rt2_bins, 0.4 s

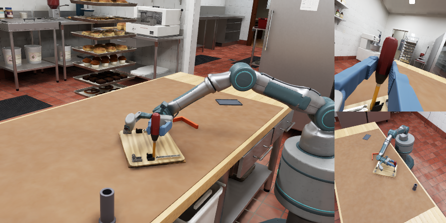R 521 605 139, -44 89 11, 90 44 0, 30. Base. Camera -102 1409 609, 53 -77 -36, -81 -59 7

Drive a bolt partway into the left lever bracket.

0 128 128 128 128 128 128 254 128 128 128
